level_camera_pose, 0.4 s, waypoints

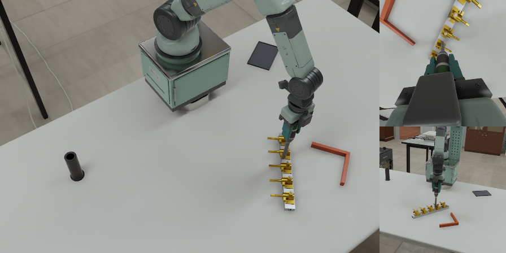R 318 1109 841, 0 100 0, -82 0 -57, 32. Camera 1276, 0 79 61, 100 0 0
R579777460500600500418500443032

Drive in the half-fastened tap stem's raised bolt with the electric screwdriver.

R579778461500600500418500443022
